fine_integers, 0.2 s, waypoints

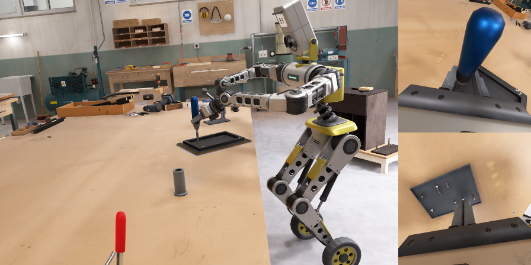R 359 -455 34, 0 1 -100, -100 -4 0, 2. L 633 61 154, 59 -61 -52, -72 -69 0, 34. Base. Camera 937 1622 521, -19 -95 -26, -97 22 -8
35872,-45453,3368,-22681,21685,67,220,63300,6134,15438,22582,-9606,12620,3438,0,0,0

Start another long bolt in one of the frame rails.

35953,-45394,5468,-22691,21679,88,441,63358,6055,15236,22559,-9600,12649,2445,-6,-11,-3
